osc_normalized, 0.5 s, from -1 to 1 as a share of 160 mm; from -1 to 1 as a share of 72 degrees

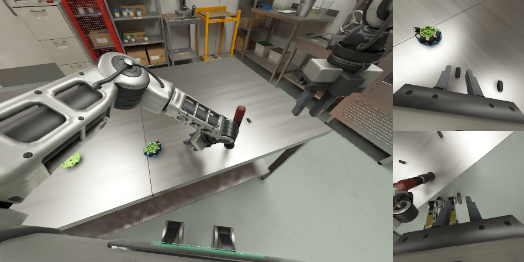R 406 -259 269, 0 0 -100, 0 -100 0, 34. L 449 68 50, 35 62 -71, 87 -49 0, 34. Base. Head 5 50. Camera 117 7 502, 64 6 -77, 9 -100 0

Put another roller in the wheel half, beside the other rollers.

[0.000, 0.000, 0.000, 0.000, 0.000, 0.000, 0.37, 0.010, 0.000, -0.058, 0.000, 0.000, 0.027, 0.38, 0.000, 0.000, 0.000, 0.000, 0.000]
